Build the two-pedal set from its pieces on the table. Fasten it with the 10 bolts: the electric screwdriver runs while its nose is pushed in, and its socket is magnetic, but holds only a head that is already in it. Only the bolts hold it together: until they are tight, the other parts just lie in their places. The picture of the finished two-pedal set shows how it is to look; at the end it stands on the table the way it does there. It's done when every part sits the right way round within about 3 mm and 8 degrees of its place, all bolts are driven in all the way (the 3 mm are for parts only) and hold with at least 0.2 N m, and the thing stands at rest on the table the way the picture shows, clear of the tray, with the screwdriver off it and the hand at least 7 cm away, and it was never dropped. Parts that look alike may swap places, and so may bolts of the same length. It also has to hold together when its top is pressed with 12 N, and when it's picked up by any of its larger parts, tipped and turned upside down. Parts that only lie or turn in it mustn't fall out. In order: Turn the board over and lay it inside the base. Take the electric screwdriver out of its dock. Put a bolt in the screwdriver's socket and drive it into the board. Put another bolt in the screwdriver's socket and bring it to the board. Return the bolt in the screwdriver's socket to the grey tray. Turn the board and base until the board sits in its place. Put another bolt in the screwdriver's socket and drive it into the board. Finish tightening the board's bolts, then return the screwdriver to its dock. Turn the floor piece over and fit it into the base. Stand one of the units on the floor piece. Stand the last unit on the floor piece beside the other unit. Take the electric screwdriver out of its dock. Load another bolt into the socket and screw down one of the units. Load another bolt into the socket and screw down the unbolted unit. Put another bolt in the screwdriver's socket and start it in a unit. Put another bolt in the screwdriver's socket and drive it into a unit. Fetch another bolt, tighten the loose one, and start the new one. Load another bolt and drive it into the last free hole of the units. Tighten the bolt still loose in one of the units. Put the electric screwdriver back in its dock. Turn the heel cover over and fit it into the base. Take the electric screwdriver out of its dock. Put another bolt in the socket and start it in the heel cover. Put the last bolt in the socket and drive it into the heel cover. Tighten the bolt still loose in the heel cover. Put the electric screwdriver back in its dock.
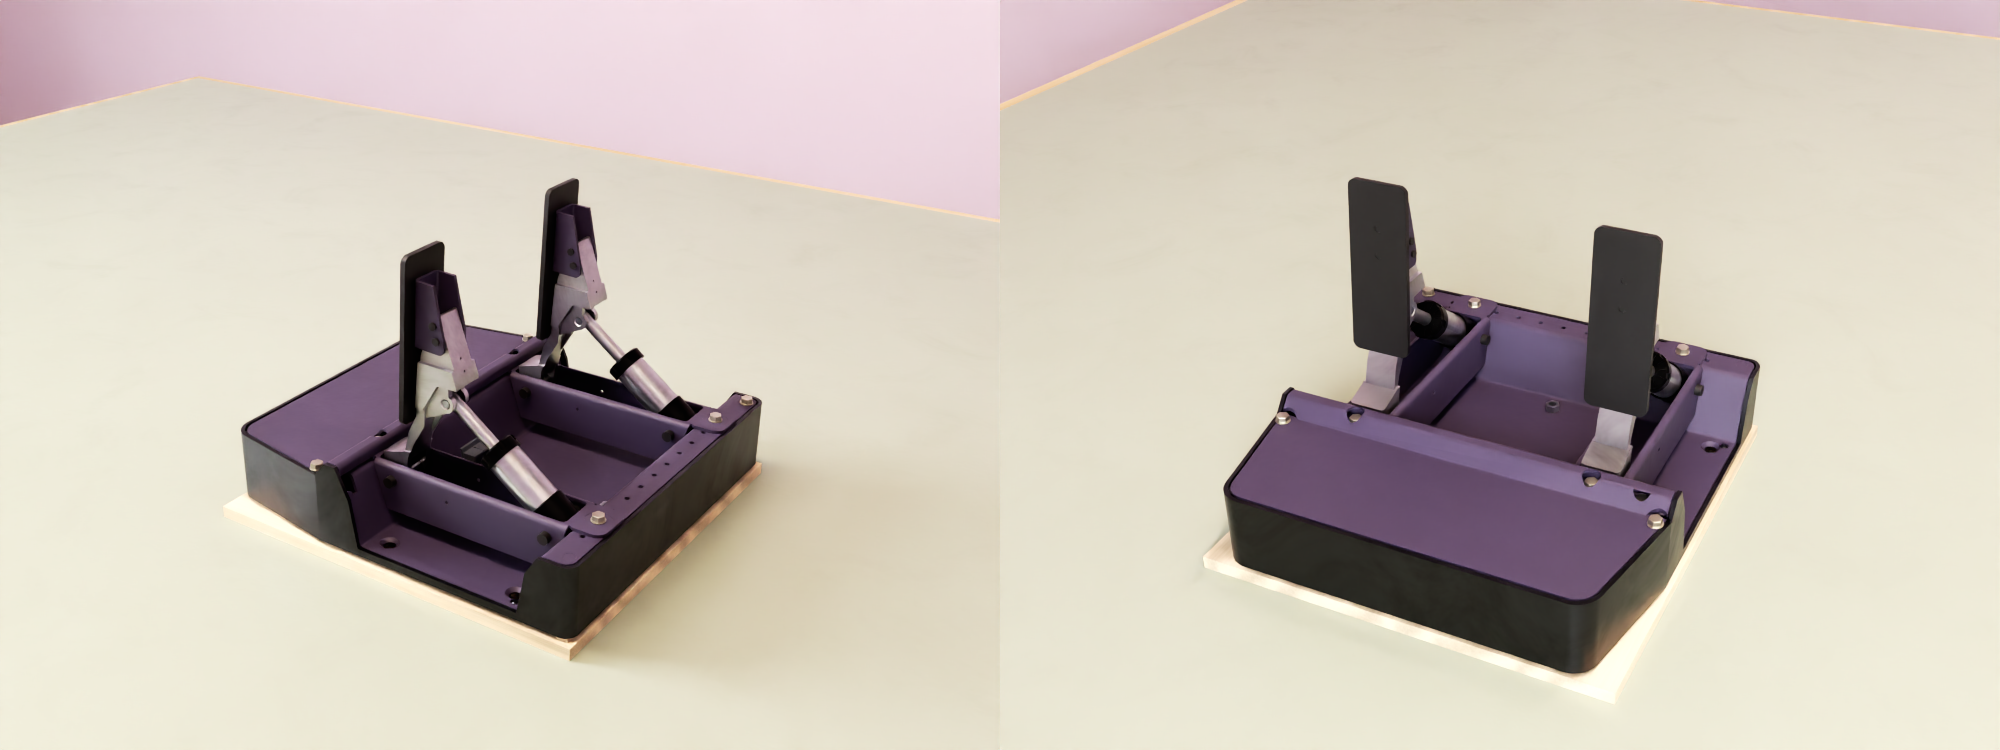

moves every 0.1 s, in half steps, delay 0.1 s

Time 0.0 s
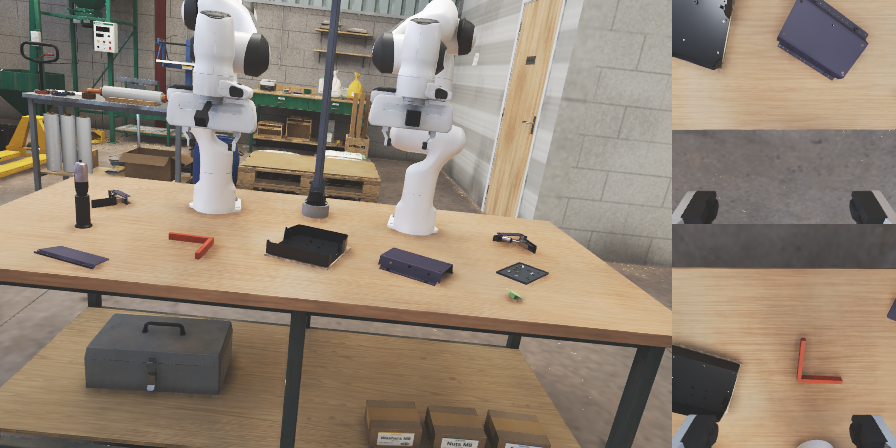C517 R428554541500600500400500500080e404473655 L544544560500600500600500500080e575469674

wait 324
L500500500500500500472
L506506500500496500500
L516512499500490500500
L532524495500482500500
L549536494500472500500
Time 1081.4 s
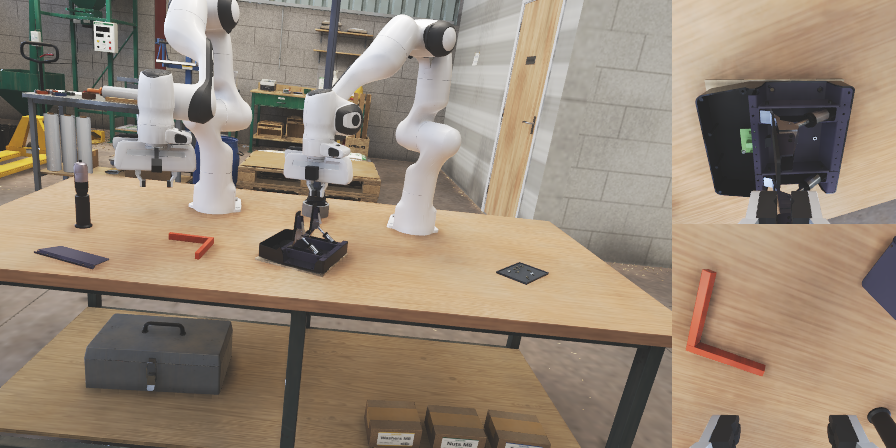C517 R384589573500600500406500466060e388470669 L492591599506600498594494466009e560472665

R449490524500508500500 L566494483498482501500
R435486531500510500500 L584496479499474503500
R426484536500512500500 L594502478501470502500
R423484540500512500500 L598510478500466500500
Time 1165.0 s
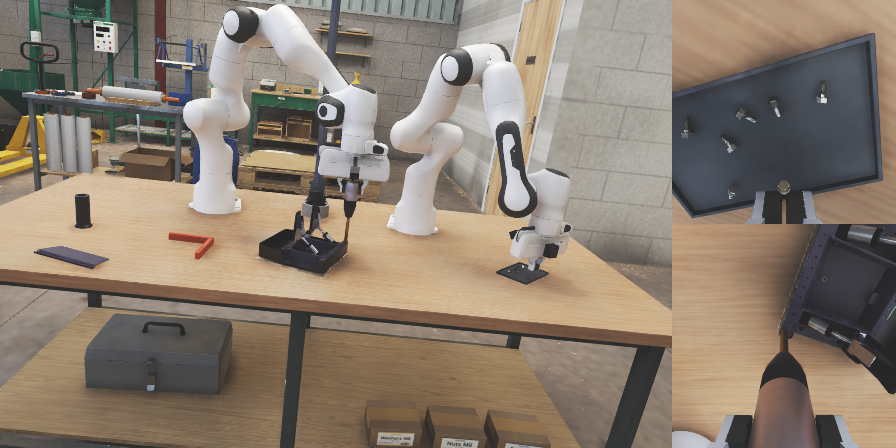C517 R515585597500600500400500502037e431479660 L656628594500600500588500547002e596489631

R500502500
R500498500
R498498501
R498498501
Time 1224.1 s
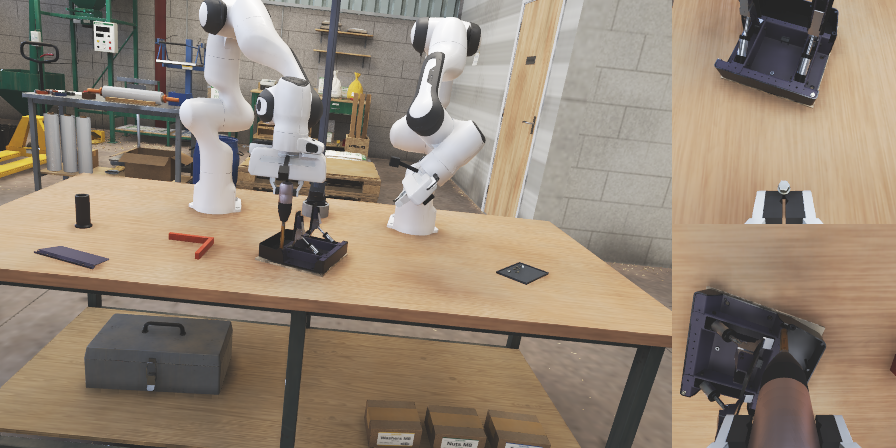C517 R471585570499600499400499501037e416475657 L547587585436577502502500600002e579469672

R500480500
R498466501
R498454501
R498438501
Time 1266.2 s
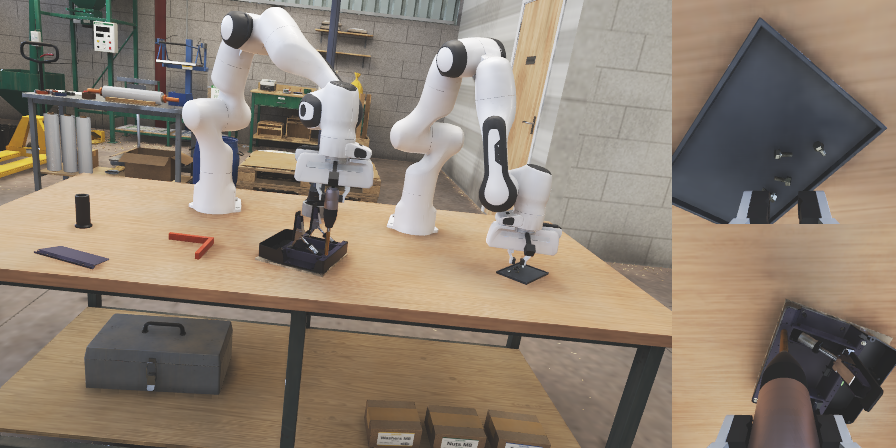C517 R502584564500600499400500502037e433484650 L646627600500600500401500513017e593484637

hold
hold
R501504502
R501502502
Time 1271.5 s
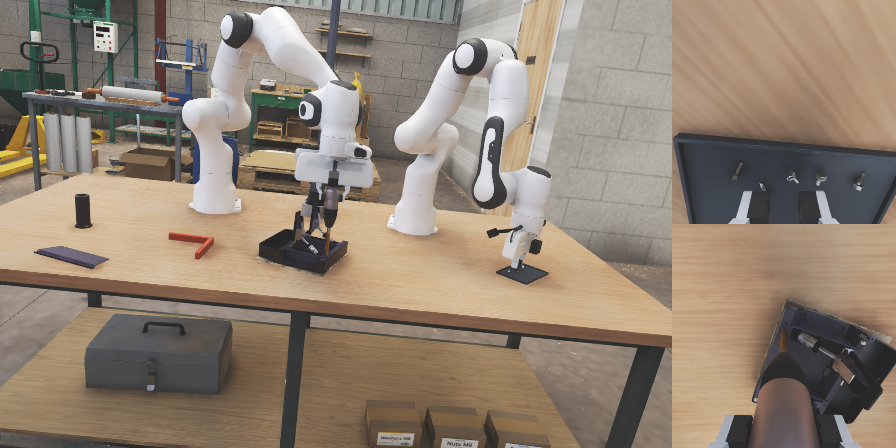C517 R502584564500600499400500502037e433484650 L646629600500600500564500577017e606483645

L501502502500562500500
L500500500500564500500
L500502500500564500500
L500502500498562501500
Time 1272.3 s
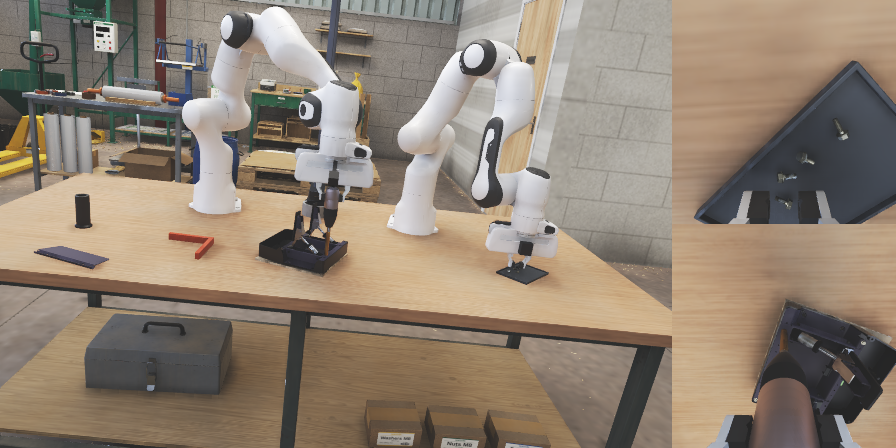C517 R502584564500600499400500502037e433484650 L645630600500600500599500490017e612484648

L500508500500508500500
L500506500
L502506499
L500504500
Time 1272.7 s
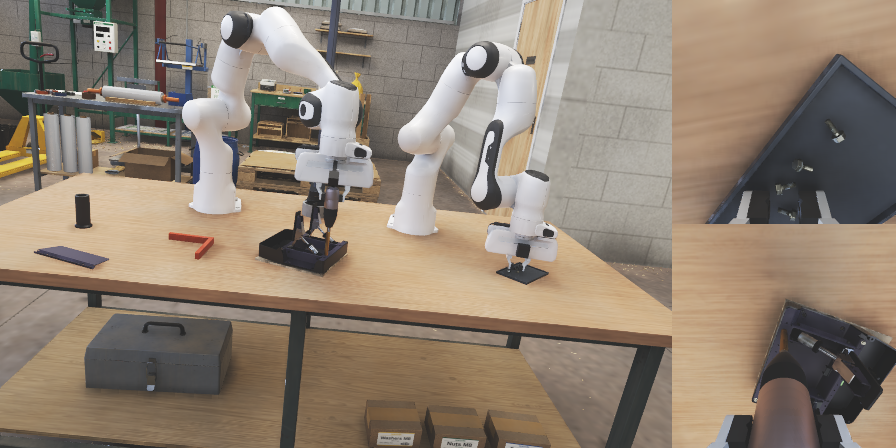C517 R502584564500600499400500502037e433484650 L645632600500600500598500481017e614485647

L500502500
hold
hold
L500500500500500500497
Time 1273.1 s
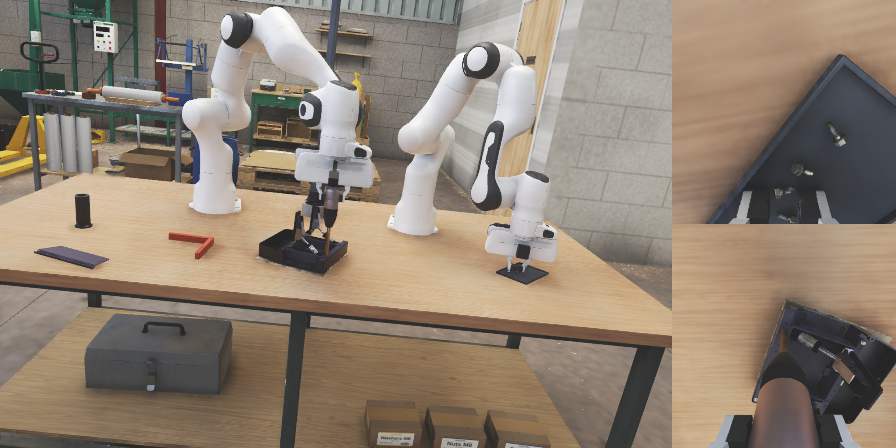C517 R502584564500600499400500502037e433484650 L646633600500600500598500481017e614486647

hold
L501502502500500500497
hold
L500500500500500500497
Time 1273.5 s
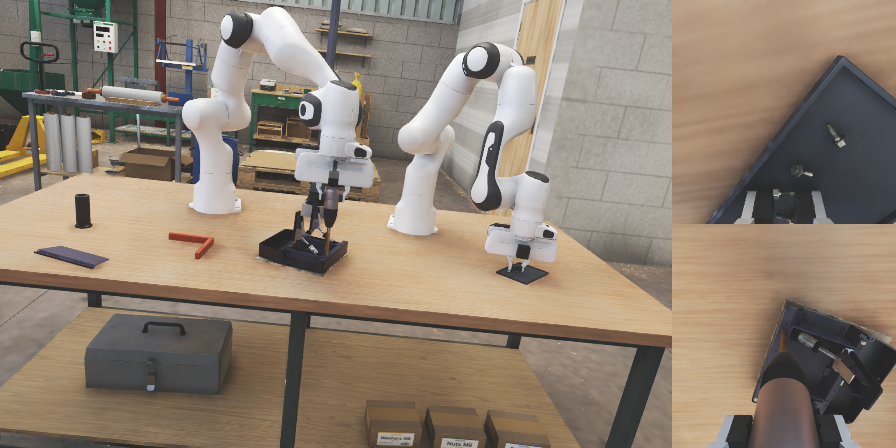C517 R502584564500600499400500502037e433484650 L646633600500600500598500481012e614486647

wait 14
L500502500
hold
L502500499
hold
L504500501
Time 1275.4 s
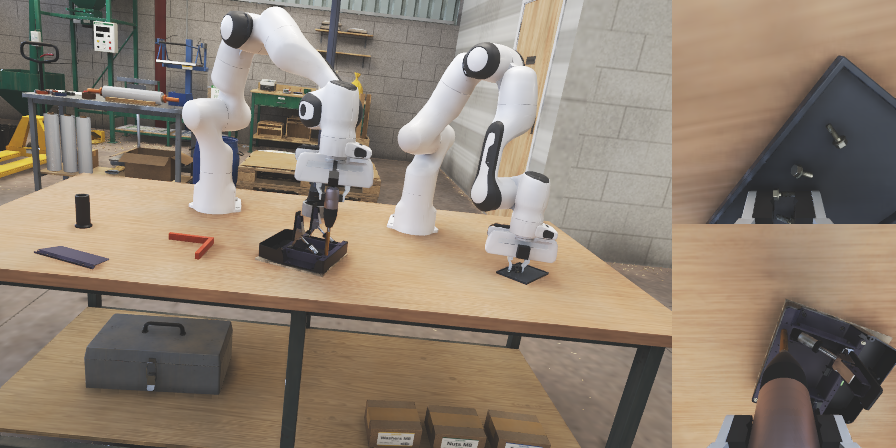C517 R502584564500600499400500502037e433484650 L646633600500600500598500481012e614486647

L508500499
L513500500
L513500500e511502509
L513500500
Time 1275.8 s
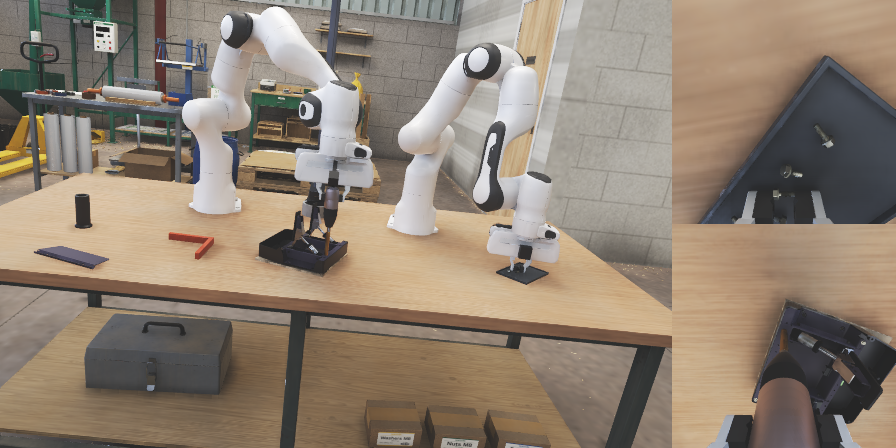C517 R502584564500600499400500502037e433484650 L647633600500600500598500481012e615486647

L513498500
L510498499
L509500501
L506502500
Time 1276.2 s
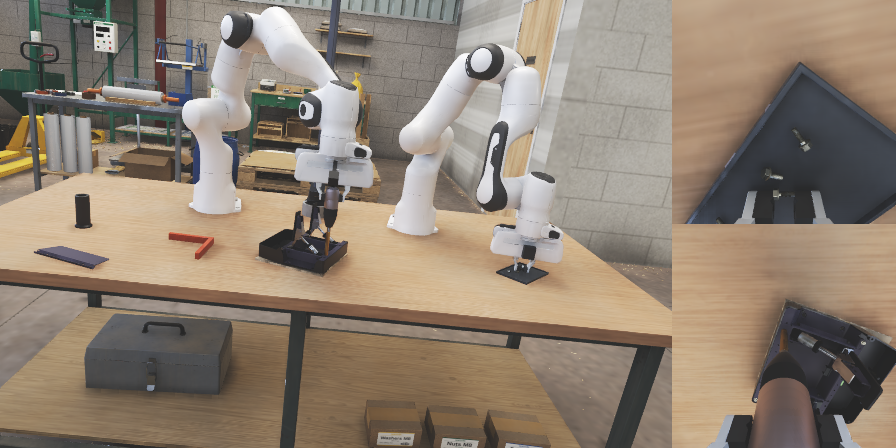C517 R502584564500600499400500502037e433484650 L650632600500600500598500481012e617487648

hold
hold
L500500500500500500505
hold
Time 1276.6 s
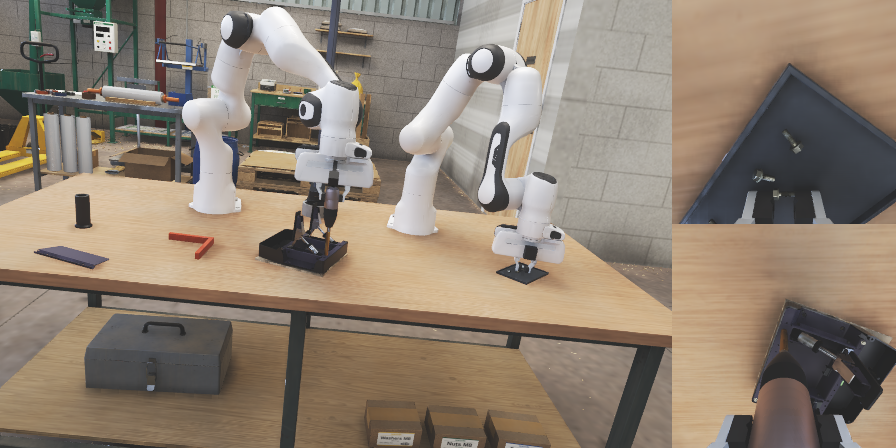C517 R502584564500600499400500502037e433484650 L651633600500600500598500481012e617487648

hold
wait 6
L500498500
L500494500
L500488500500492500500
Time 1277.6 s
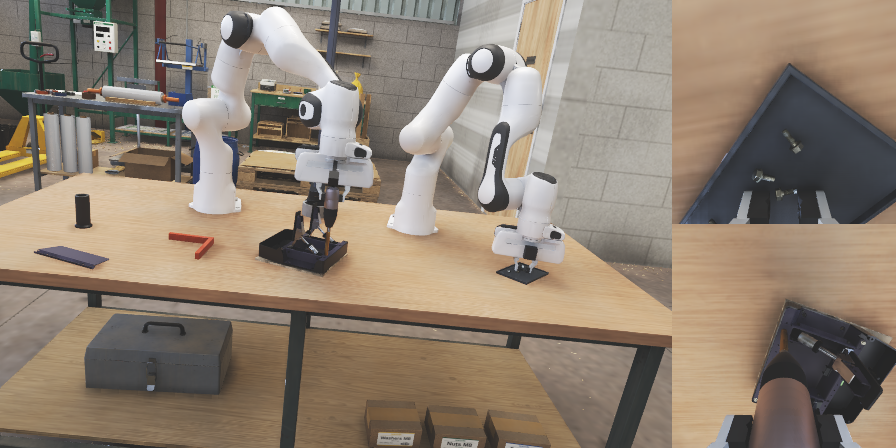C517 R502584564500600499400500502037e433484650 L651633600500600500598500481017e617487648

L501486502500484500497
L503486501500470500500
L503488501500456500500
L503492501500442500497
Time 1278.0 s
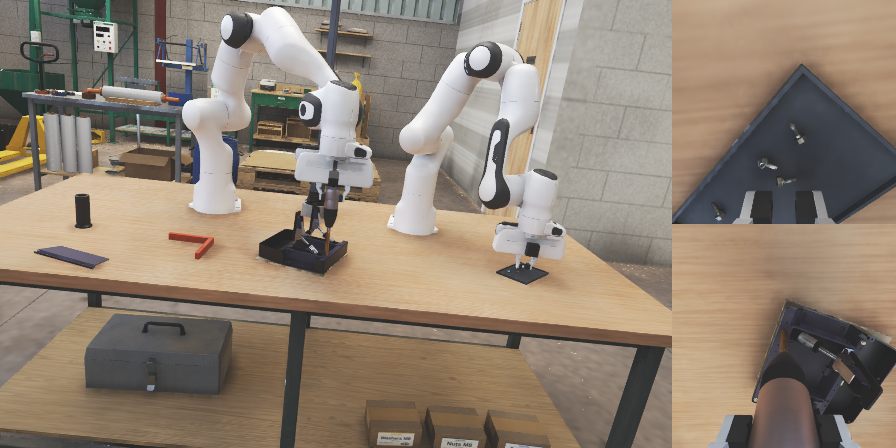C517 R502584564500600499400500502037e433484650 L651630600500600500600500494014e615485649

L504494501500434500500
L506494500500432500500
L504494501500432500500
L503496501502434499500
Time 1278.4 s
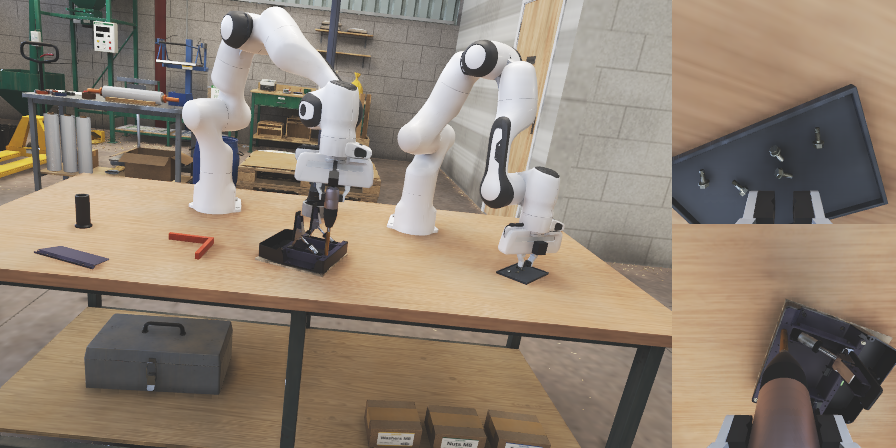C517 R502584564500600499400500502037e433484650 L652629601500600499594500534011e612484648

L503498501502434499500
L504498501500434500503
L505496502500436500500
L504496501500440500500
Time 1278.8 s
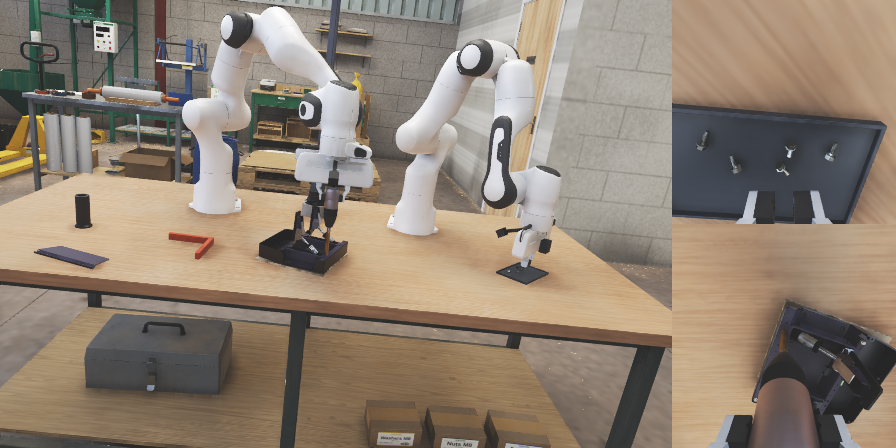C517 R502584564500600499400500502037e433484650 L653628601500600500560500580011e609484646

L503496501500446500497
L503498501502460499500
L502498499502476499500
L499500498500488500500
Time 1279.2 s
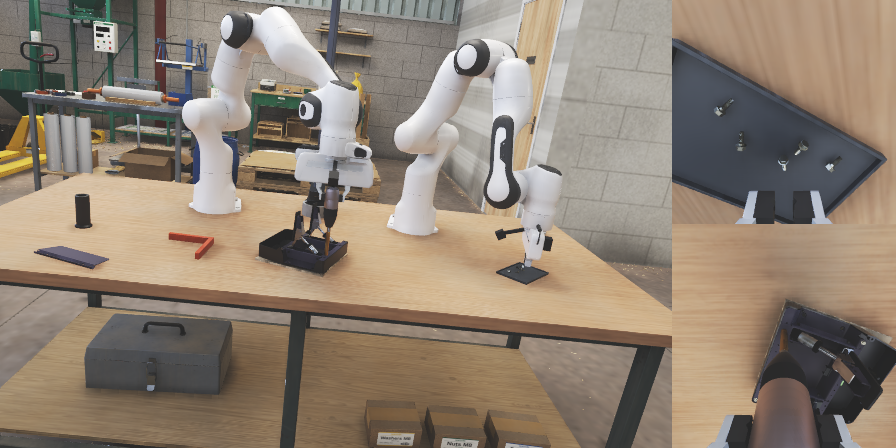C517 R502584564500600499400500502037e433484650 L654627601500600500524500597011e607483645

hold
L500500500
L500500500500502500503
hold
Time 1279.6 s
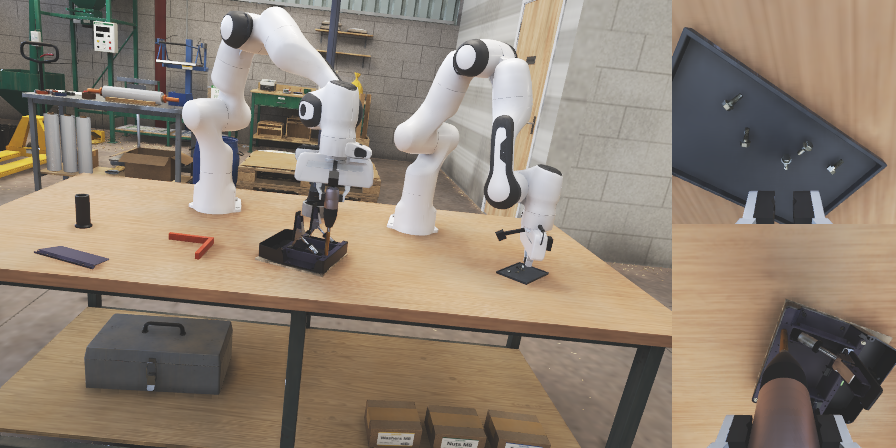C517 R502584564500600499400500502037e433484650 L654627601500600500518500598011e606483644

L500500500500500500500
L501500502500500500497
hold
L500500500
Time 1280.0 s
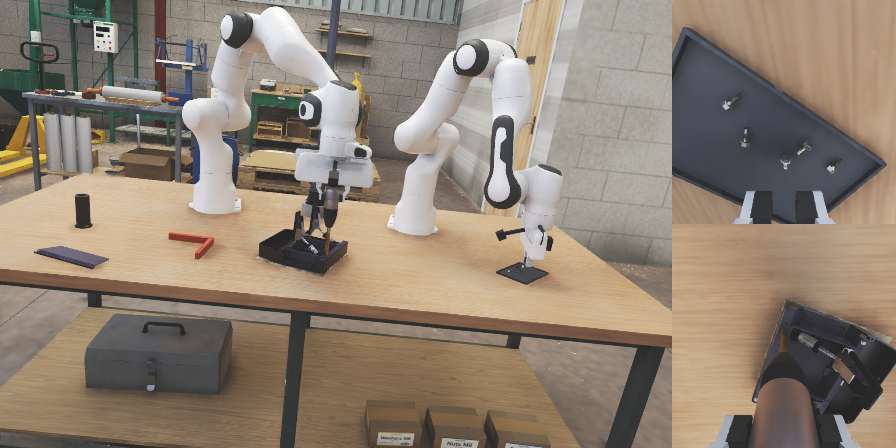C517 R502584564500600499400500502037e433484650 L654627601500600500519500598014e606483644

hold
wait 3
L500500500500500500503
hold
hold
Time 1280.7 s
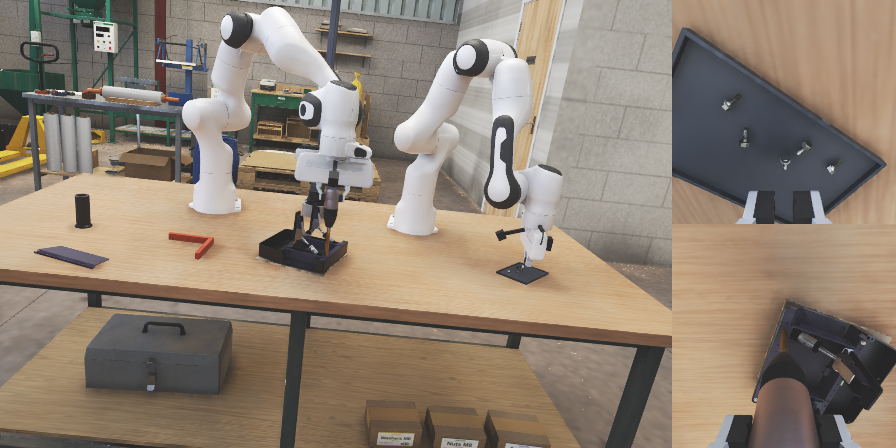C517 R502584564500600499400500502037e433484650 L654627601500600500519500598011e606483644

L500500500500500500497
hold
L500500500500500500497
hold
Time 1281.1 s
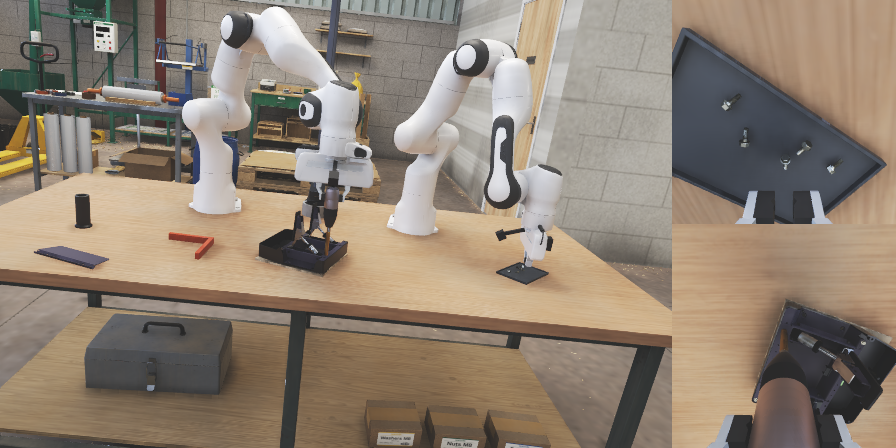C517 R502584564500600499400500502037e433484650 L654627601500600500519500598011e606483644

hold
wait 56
L500502500500498500500
L501504502500496500500
L501510502502492499500
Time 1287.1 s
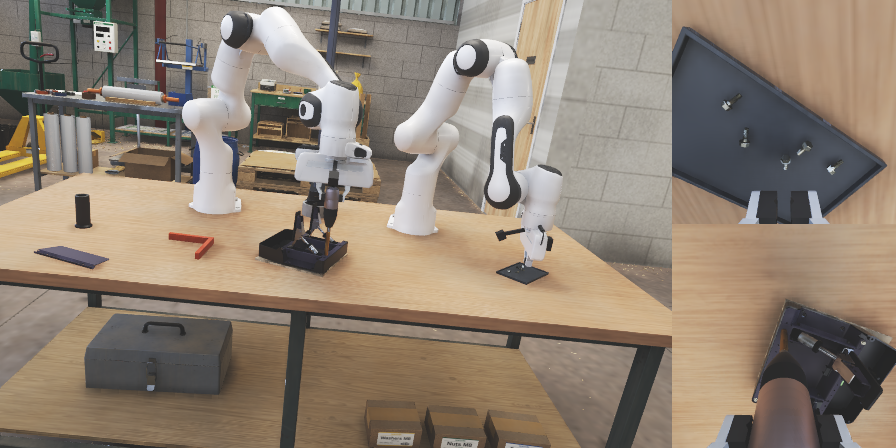C517 R502584564500600499400500502037e433484650 L654627601500600500518500598008e606484644

L501514502502490499500
L500516500500492500500
L502514499500496500500
L501512502500498500500
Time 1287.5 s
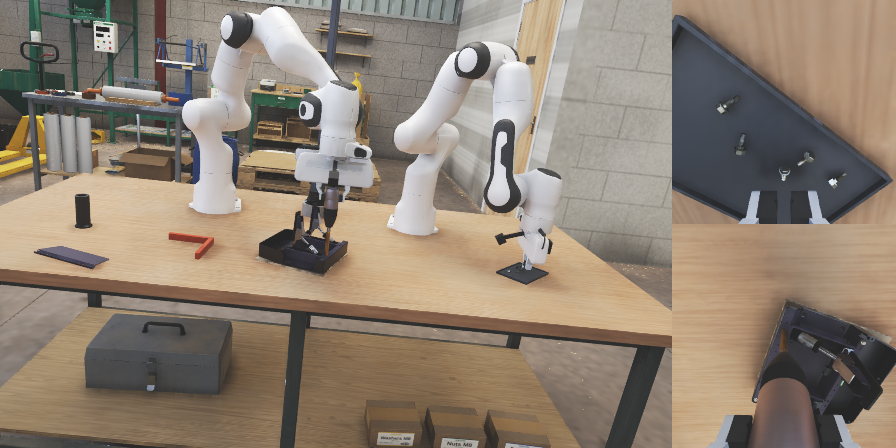C517 R502584564500600499400500502037e433484650 L654630601500600500512500599008e607485642

L501510502
L500506500
L500506500
L502506499
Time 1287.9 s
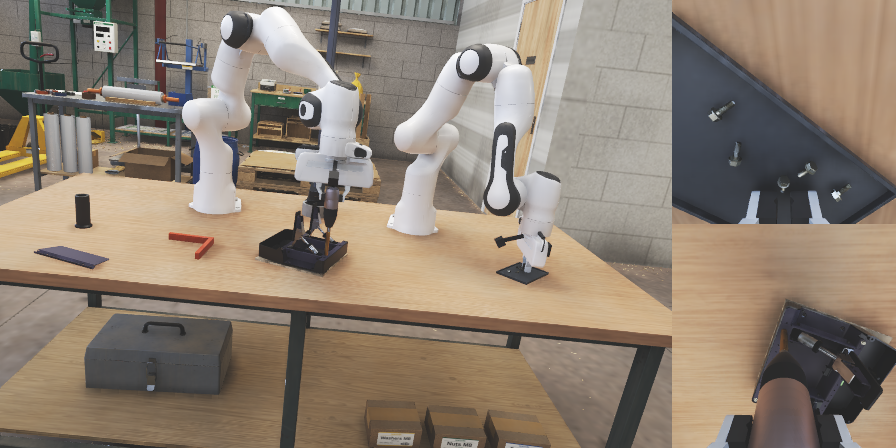C517 R502584564500600499400500502037e433484650 L654632601500600500512500599008e609487641

L500506500
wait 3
L500500500500500500497
hold
hold
L500500500500500500506
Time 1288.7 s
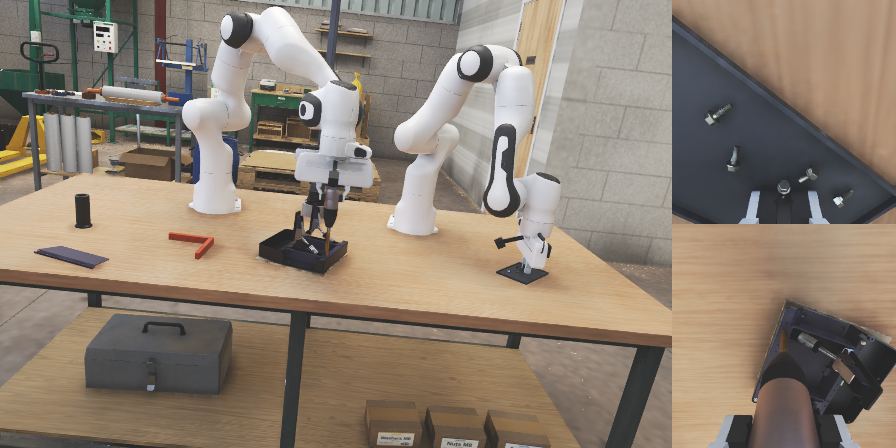C517 R502584564500600499400500502037e433484650 L654633601500600500512500599008e609487640

hold
hold
L500500500500500500497
hold
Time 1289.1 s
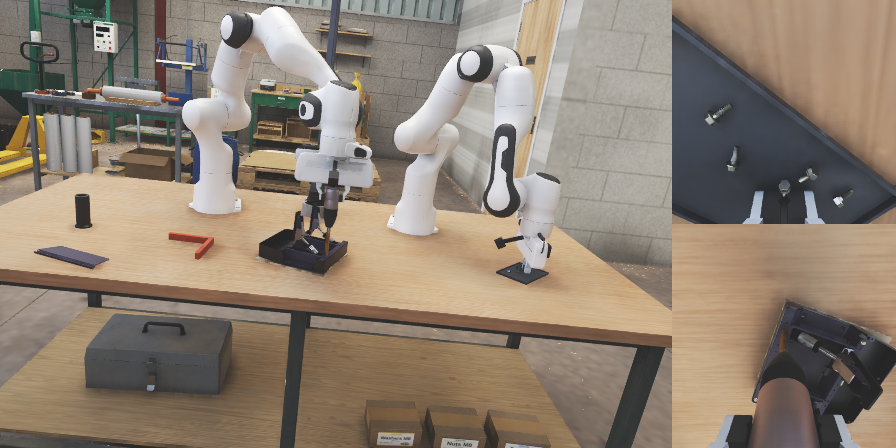C517 R502584564500600499400500502037e433484650 L654633601500600500512500599004e609487640

hold
hold
L500498500
L499494498500500500506
L499488498
